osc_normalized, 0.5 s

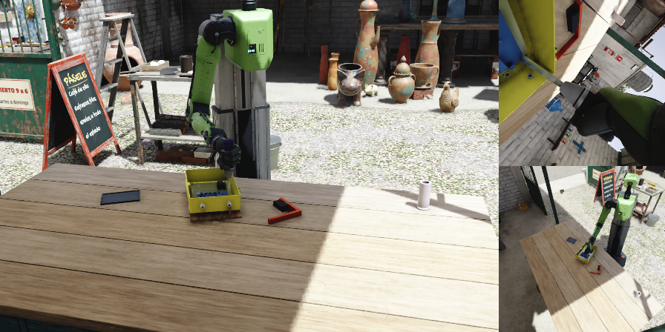R 604 -310 961, 79 -62 0, 61 78 -11, 0, tips 36 63 102, 19 34 72, 5 33 72, -9 29 67. Base. Camera 2179 -751 1590, -88 30 -37, 33 94 -3

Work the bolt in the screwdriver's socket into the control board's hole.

[0.000, 0.000, 0.000, 0.000, 0.000, 0.000, 1.00, 0.002, -0.002, 0.003, 0.000, 0.000, 0.000, 0.000, 0.000, 0.000, 0.000, 0.000, 0.000, 0.000, 0.000, 0.000]
